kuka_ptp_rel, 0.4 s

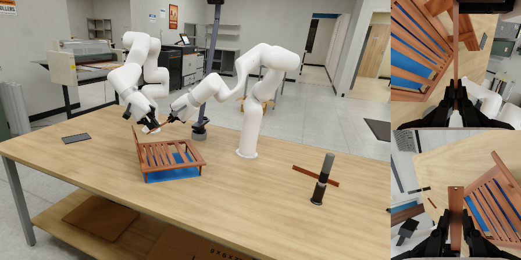R joints 50 3 -29 119 56 54 -12, 506 -16 261, 0 71 -70, 0 -70 -71, 24. L joints 70 -23 -35 144 42 35 4, 380 12 255, 0 -71 -71, 0 -71 71, 4. Camera 1315 540 646, -85 -37 -38, -42 91 5

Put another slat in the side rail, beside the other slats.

R: GRIP(19.1)
L: GRIP(22.0)
